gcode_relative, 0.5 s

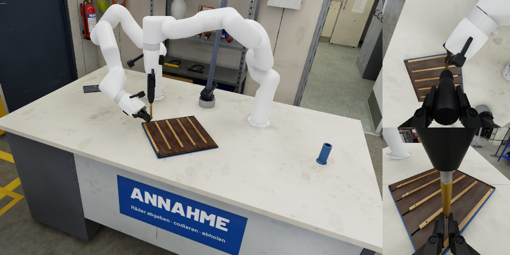R 413 -191 70, 0 88 -47, 100 0 0, 7. L 411 -167 272, 2 0 -100, -83 -56 -2, 35. Camera 1533 415 805, -81 -26 -52, -35 93 7

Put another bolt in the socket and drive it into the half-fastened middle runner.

T1 G91 G1 X-3.8 Y-59.4 Z18.4 A-3.2 B9.5 C-6.4 S9.0
T2 G91 G1 X0.8 Y4.1 Z-1.0 A0.0 B0.0 C0.8 S0.0
